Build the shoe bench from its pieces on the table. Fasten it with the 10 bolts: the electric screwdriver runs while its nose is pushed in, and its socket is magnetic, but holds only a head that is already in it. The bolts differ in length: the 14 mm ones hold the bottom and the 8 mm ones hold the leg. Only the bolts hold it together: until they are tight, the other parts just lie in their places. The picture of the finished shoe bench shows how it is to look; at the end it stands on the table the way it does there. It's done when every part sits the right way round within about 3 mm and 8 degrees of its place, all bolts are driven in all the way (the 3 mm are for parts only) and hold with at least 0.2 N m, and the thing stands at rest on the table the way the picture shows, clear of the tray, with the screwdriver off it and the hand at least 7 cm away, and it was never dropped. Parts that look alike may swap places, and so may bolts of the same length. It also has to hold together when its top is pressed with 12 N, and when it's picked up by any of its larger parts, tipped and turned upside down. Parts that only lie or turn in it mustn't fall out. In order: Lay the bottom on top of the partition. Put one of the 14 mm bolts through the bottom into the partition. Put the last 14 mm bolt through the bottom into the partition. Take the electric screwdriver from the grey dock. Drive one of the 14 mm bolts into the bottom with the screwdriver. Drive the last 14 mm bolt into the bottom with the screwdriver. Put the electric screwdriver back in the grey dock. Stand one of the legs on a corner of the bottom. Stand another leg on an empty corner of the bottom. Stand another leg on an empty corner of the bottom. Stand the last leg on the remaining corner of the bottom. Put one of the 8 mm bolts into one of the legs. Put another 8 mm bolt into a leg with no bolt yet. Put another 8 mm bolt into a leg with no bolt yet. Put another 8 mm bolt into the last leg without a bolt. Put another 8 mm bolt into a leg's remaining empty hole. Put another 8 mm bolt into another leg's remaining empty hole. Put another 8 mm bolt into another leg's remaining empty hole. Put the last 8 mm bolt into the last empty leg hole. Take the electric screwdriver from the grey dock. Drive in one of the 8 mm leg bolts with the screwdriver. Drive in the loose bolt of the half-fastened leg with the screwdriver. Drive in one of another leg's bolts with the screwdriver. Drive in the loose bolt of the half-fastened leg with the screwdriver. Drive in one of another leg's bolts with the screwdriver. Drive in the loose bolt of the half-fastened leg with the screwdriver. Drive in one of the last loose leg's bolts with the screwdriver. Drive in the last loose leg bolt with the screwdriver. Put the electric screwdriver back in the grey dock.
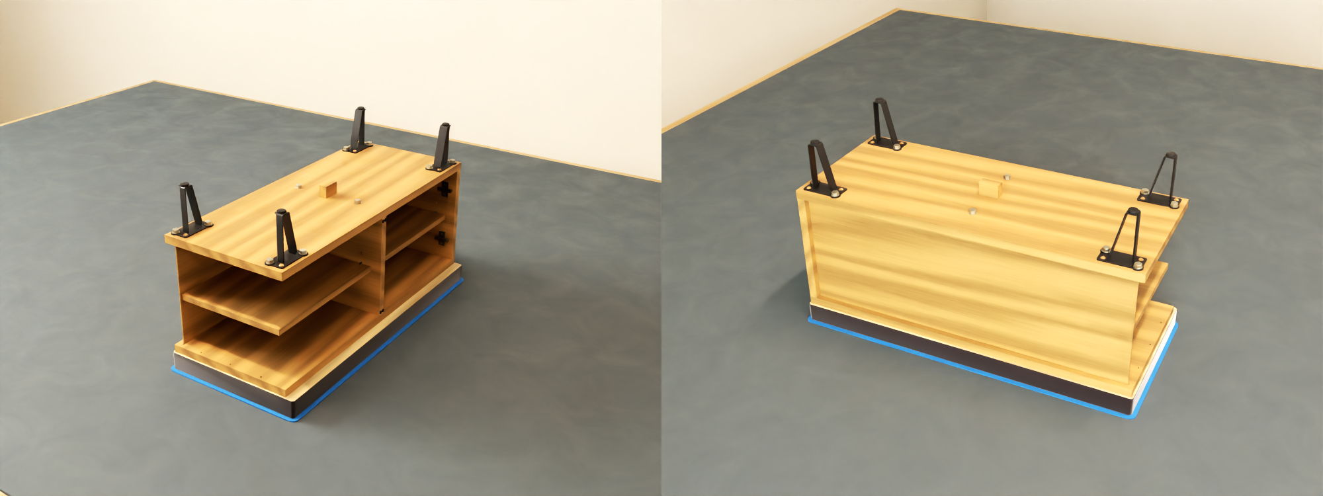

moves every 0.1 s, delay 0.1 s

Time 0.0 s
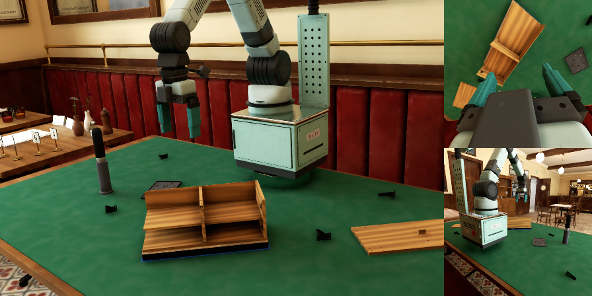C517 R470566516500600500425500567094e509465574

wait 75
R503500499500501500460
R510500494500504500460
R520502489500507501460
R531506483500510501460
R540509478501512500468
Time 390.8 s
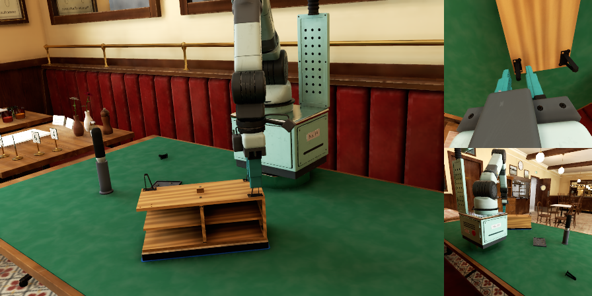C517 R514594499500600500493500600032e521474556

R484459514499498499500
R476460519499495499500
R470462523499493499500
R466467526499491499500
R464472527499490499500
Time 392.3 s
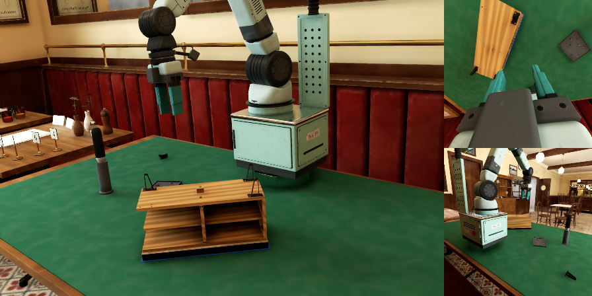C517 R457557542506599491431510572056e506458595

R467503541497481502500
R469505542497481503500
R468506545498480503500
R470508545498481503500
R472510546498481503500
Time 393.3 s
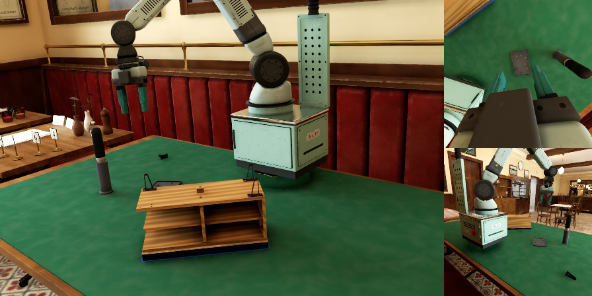C517 R427566586504599486401506514056e490463613

R485516548499484504500
R488517549499485504500
R489518551500485503500
R491518550500486503500
R492518549500487503500
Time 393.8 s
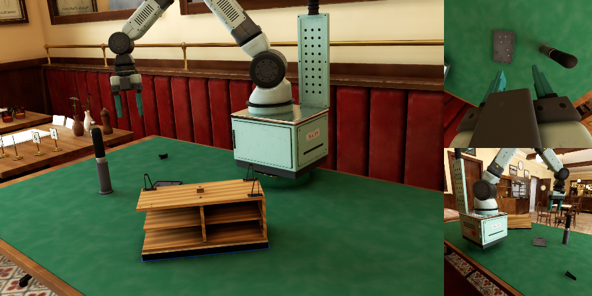C517 R419574612502599485401500485056e483469627

R493520551500487503500
R495522551500487503500
R497524552500488503500
R498523550501489503500
R500523549501490502500
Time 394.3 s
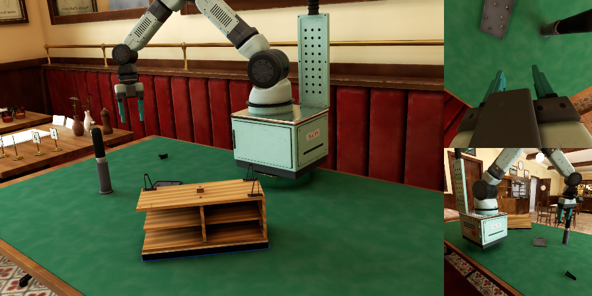C517 R415586639501599485407495463056e477478643

R502523548501490502500
R504524548501491502500
R505525548501492501500
R506525547501493501500
R508525545501494501500
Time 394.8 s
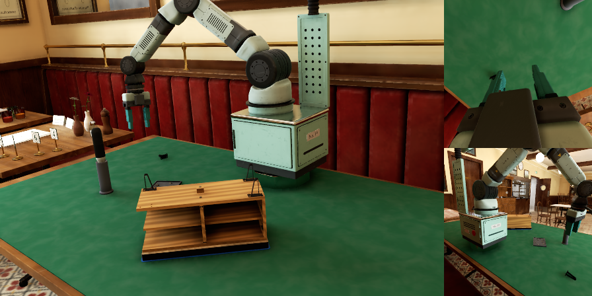C517 R415598665501599486415493448056e475490659

R511526544501495500500
R512528543501496500500
R513530542501497500500
R512531538502499499500
R510530530
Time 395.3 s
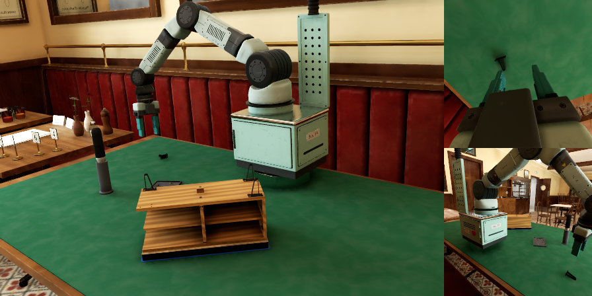C517 R420613688501599487419494441056e475503672

R507527521
R504518511501501500500
hold
R500501501
hold
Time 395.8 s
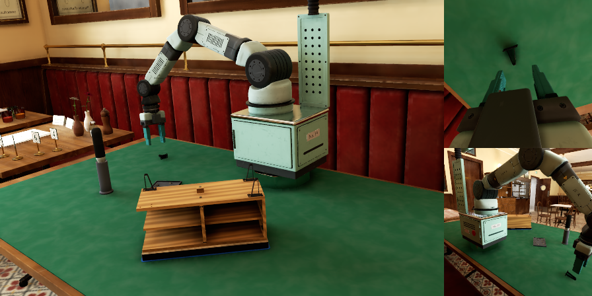C517 R422623696502599489419495442056e475510675

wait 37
R500501500500500500466
R501506501
R504514503
R505522504
R504525504
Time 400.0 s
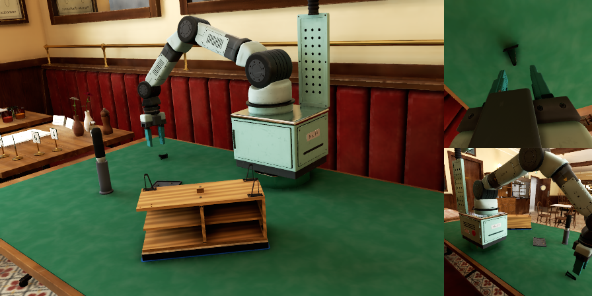C517 R423627697502599489419495442033e474514677

R503523503
R502516502
R501509501
R500504500
hold
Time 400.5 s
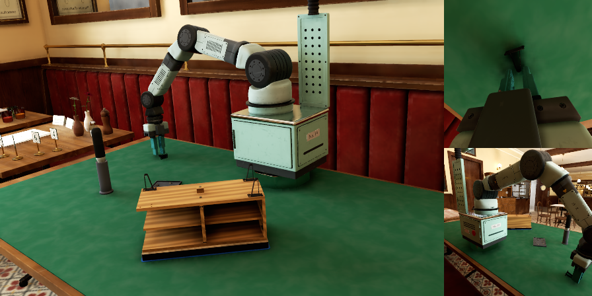C517 R424636698502599489419495442022e473519678

hold
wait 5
R500501500
R500502500
R499503501
R498503501
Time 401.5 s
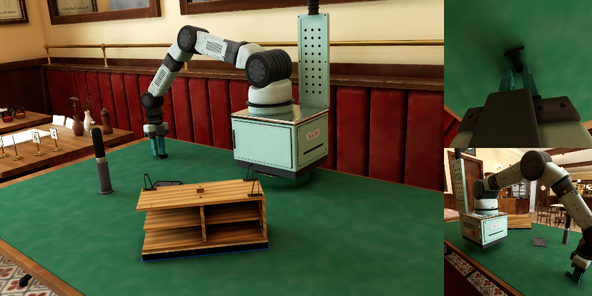C517 R424636698502599489419495442022e473520678

hold
R499502500
hold
R500500500
hold
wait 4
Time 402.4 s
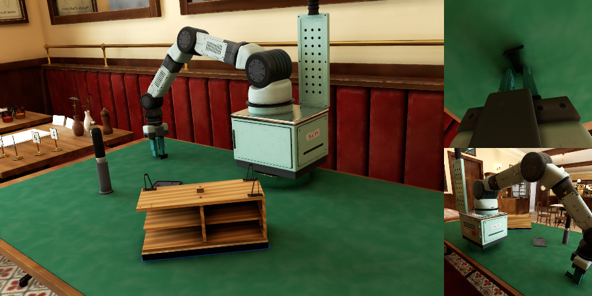C517 R423637698502599489419495442022e473521678

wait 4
R500500500500500500494
hold
hold
R500500500500500500495
hold
R500500500500500500497
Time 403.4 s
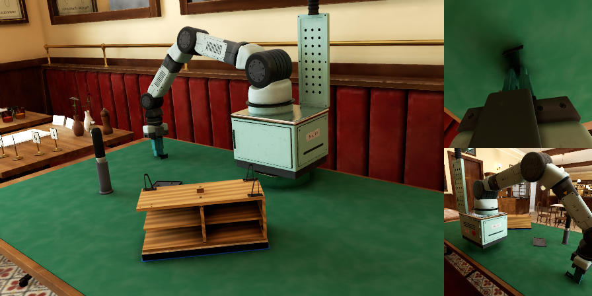C517 R423637698502599489419495442011e473521678

hold
R500500500500500500497
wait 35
R500496499501500502500
R500490499502501504500
R499487499506502511500
R499488499511503518500
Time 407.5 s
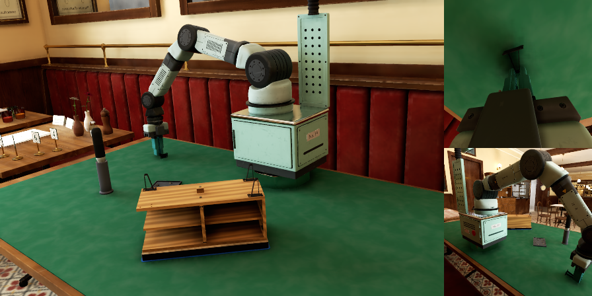C517 R423634698497600491419493442009e475515678

R499489498515503522500
R499489498518504523500
R499489498520505523500
R499488498521505521500
R499487499524506519500
